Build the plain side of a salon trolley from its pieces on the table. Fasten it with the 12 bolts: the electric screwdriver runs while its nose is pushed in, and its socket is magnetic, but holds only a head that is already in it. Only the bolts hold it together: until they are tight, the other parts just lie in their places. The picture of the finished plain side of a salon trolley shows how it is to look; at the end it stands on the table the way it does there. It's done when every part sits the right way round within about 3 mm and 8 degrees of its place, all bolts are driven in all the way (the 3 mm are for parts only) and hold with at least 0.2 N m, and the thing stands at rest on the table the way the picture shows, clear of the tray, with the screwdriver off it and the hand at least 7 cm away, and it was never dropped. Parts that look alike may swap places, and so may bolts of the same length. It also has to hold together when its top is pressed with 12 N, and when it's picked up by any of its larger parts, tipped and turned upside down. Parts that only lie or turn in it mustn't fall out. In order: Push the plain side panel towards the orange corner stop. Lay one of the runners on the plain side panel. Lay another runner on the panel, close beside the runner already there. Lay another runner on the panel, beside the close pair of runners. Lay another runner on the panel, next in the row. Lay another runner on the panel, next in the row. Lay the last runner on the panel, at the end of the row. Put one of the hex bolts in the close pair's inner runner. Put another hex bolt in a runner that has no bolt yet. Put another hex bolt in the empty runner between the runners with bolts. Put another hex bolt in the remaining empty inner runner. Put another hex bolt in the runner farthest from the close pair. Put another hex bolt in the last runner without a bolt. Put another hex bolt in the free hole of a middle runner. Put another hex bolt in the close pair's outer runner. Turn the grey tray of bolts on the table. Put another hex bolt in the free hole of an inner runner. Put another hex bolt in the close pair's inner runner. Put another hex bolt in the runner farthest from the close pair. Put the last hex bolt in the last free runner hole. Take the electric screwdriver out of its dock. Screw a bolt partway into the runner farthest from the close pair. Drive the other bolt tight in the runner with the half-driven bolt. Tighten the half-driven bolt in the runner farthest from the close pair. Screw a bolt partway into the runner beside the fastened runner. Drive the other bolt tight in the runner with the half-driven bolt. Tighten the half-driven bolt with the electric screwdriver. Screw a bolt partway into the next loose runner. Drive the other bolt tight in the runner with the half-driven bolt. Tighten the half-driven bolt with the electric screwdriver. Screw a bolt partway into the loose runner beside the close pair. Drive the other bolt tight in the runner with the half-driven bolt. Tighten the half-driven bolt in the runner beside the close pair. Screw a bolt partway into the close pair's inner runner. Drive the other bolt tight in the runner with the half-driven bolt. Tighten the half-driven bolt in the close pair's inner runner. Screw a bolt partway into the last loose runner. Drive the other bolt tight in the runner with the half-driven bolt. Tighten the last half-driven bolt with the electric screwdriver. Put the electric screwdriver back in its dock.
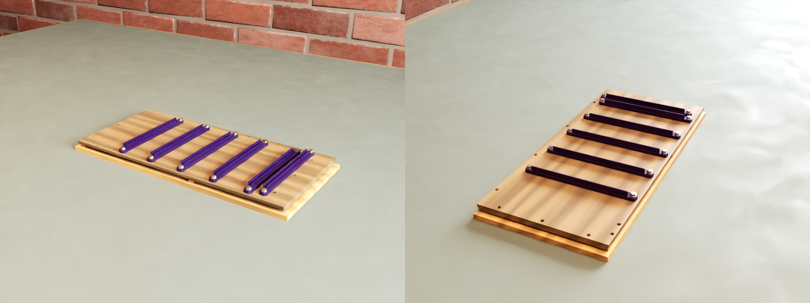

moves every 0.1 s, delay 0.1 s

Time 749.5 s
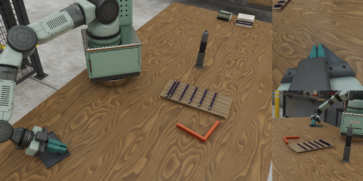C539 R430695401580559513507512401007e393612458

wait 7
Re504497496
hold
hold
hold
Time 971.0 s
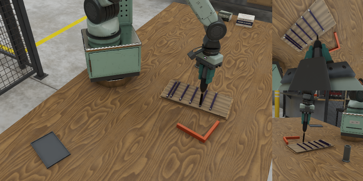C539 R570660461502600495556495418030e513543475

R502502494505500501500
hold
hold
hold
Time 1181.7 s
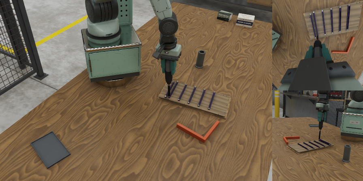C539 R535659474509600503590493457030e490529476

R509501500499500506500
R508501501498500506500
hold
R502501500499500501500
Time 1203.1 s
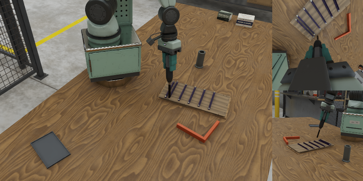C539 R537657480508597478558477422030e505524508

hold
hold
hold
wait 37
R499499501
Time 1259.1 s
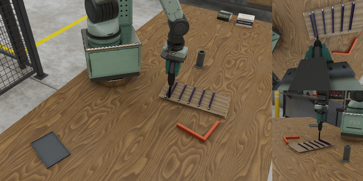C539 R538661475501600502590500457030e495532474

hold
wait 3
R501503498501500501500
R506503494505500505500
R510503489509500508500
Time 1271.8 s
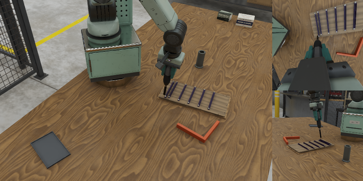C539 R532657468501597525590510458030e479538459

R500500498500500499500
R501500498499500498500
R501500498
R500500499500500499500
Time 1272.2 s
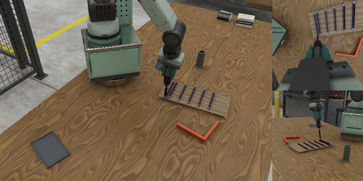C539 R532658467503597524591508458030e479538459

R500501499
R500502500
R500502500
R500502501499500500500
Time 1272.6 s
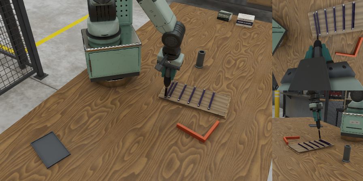C539 R532659467503597525591507458030e479539458

R501500505497500500500
R501500508495500501500
R501500509494500501500
R500499508494500501500
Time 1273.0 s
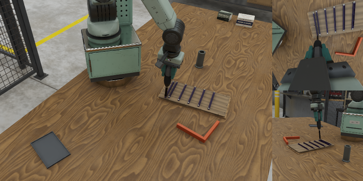C539 R533659469503598519591505458030e481536461

R501500508495500501500
R501500509495500501500
R501501509494500501500
R500501509495500501500
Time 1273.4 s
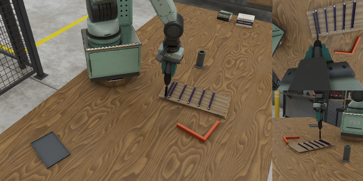C539 R533658472502600510590502457030e486532469

R500501508495500501500
R500501507496500500500
hold
hold
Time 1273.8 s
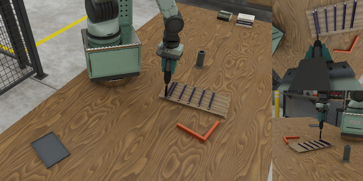C539 R533658475501600502590499457030e491529477

hold
hold
Re500503494
hold
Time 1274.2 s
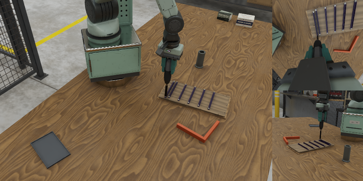C539 R533658475501600502590500457030e492529477

R500501501501500500500
hold
R500502501
hold
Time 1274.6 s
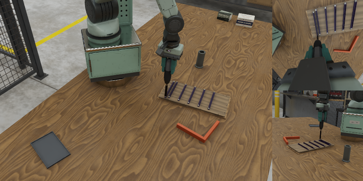C539 R533658475501600501590499457030e492529477

R500503502
R500503501
R501504501
hold
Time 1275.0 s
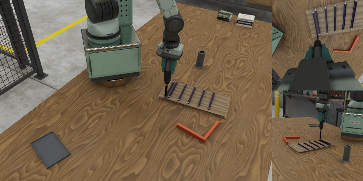C539 R533659475501600501590499457030e492529477

R500503500
hold
R500503501
hold
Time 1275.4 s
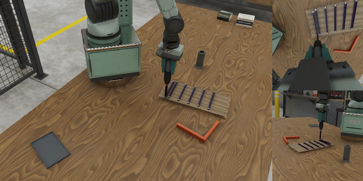C539 R533659475501600501590500457030e492529477

R500503501
hold
hold
hold
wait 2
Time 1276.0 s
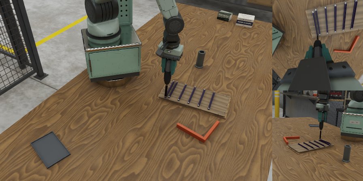C539 R533659475501600501590500457030e492529477

hold
hold
hold
hold
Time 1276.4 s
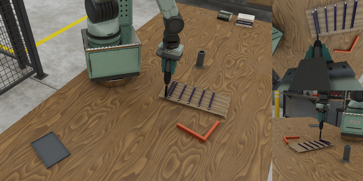C539 R533659475501600501590499457030e492529477

hold
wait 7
R500501501
R500500501
hold
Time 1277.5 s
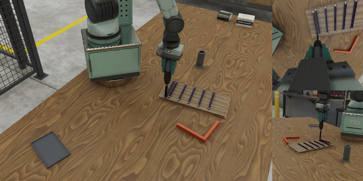C539 R533659475501600501590499457030e492529477

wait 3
Re498504492
hold
hold
R500500501
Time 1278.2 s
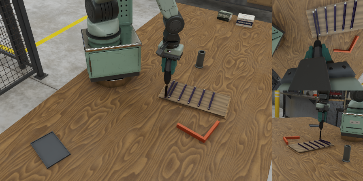C539 R533658475501600501590499457030e491529476

R500499501
R500498501
R500497500
hold
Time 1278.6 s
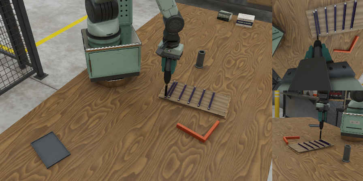C539 R533658475501600502591500458030e491529476

hold
hold
hold
hold
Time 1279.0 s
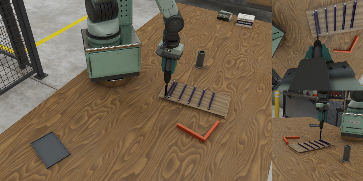C539 R533658475501600502590500457030e490529476

hold
hold
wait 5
R500497501
R500496500500499500500
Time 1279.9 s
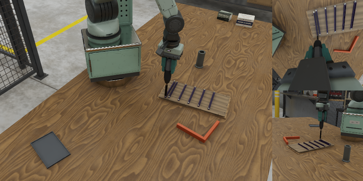C539 R533658475501600502590500457030e490529476

R500497498501496500500
R499498495503493500500
R498498493506489500500
R497498491507486499500
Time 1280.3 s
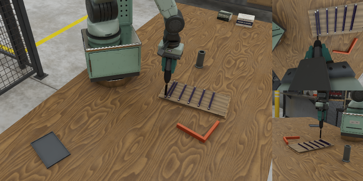C539 R533657474501600506593501464030e488530474

R496499490508484499500
R496500491508484499500
R497500490507484499500
R498500491507485499500
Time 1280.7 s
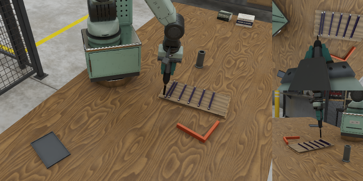C539 R531656469499598518600503491030e479537460

R500500493506487499500
R501500495504491499500
hold
R500500499501499500500
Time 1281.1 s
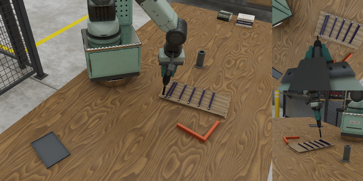C539 R531657467497597524600502505030e476541454

hold
R500499500500500500500
hold
hold
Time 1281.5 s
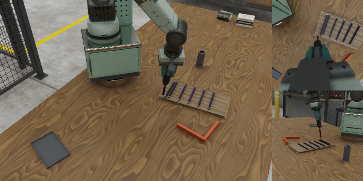C539 R531657467497597525600502505030e476542454

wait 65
R500499501499500500500
R500498505496500500500
R501498510493500501500
R501498516490500501500
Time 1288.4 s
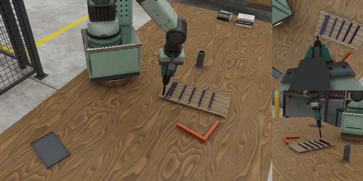C539 R531657468497598522600502505030e477540456

R501498518488499501500
R501497515490499501500
R501498510493500500500
hold
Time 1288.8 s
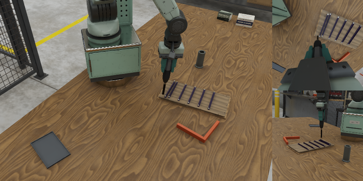C539 R532656475495600506600504505030e485532468

hold
R500499500
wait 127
R501500500
R501500499500500499500
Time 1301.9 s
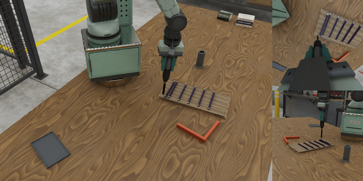C539 R532656476496600504600504505030e486531470

R501500499
R501500500
R502500500499500499500
hold
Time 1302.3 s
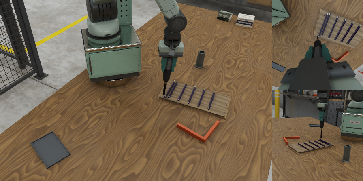C539 R532657476497600504600503504030e487531470

R501500500
R501501500500500499500
hold
R501500499
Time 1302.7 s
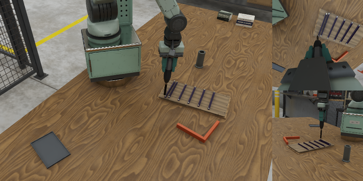C539 R533657476498600503600502505030e487531470

R501500499
R501501500500500499500
R500501500
R500501500
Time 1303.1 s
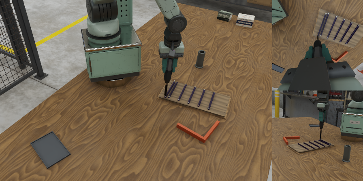C539 R533657475499600503600501505030e487532470

R500501500
R500501500
R499502500
hold
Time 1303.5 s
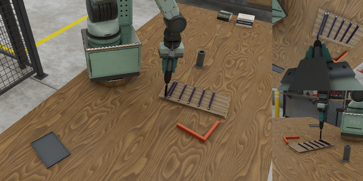C539 R533658475499600503600501505030e488532470

hold
hold
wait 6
R500502499
hold
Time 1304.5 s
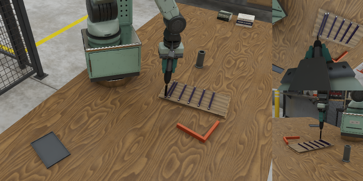C539 R533658475499600503600500505030e488532470

R500503500
hold
R500504501
hold
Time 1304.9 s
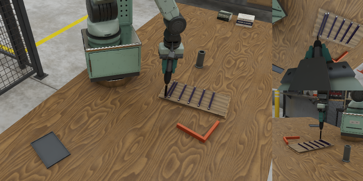C539 R533659475499600503600501505030e488532469

hold
hold
R500503500
hold
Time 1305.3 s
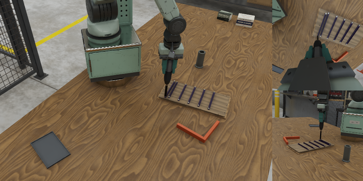C539 R533659475499600503600501505030e488532469

hold
hold
hold
hold
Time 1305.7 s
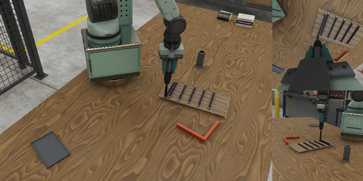C539 R533659475499600503600501505030e489533469

hold
hold
hold
hold
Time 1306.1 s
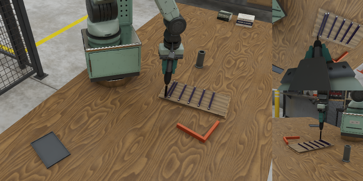C539 R533659475499600503600501505030e489533469

hold
hold
hold
hold
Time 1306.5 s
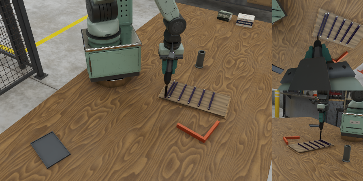C539 R533659475499600503600501505030e489533469

hold
hold
hold
hold
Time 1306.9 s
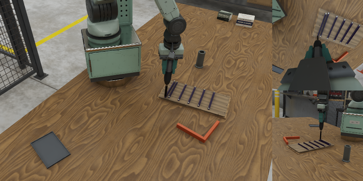C539 R533659475499600503600501505030e489533469

hold
R499500500
R499499500
R500499500
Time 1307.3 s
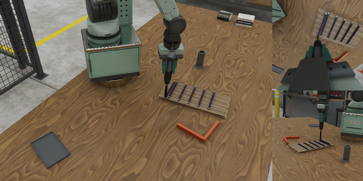C539 R533659475499600503600500505030e488533469

hold
hold
hold
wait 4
R502500498501500501500
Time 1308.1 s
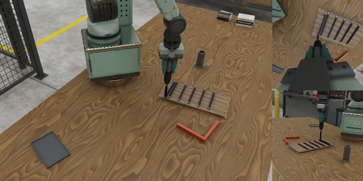C539 R533659475499600503600501505030e488532469

R505501495504500504500
R510502490508500508500
R514503485512500511500
R516506483514500512500
